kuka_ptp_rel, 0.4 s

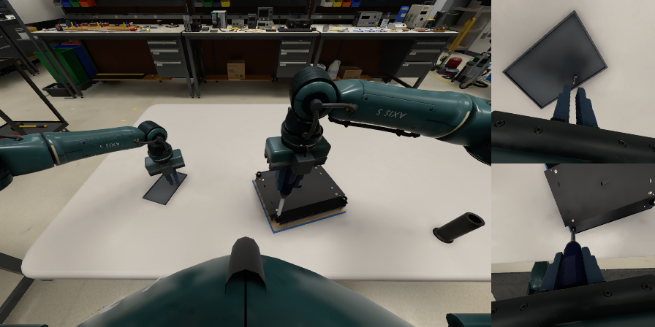R joints 91 35 -82 119 -85 97 75, 364 -96 980, -1 0 -100, 17 -99 0, 29. L joints 83 43 -104 82 -92 70 63, 518 263 800, 0 0 -100, 41 -91 0, 10. Torso joints 367. Base. Head 0 45. Camera 111 0 1297, 71 0 -71, 0 -100 0

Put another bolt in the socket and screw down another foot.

R: PTP_REL {A1 -0.66, A2 0.07, A3 -0.49, A4 0.06, A5 -0.89, A6 -0.50, A7 -0.12}
R: GRIP(0.2)
